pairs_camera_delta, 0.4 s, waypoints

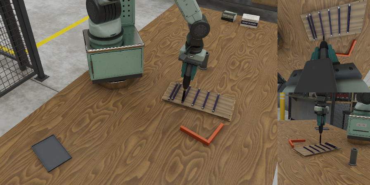R 207 -74 1075, -4 75 66, 91 30 -29, 30. Camera 809, 1 -76 -65

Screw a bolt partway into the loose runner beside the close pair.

position x=-5 y=-1 z=+1 rotation rx=-0.5 ry=+1.3 rz=-1.5 grip=-30
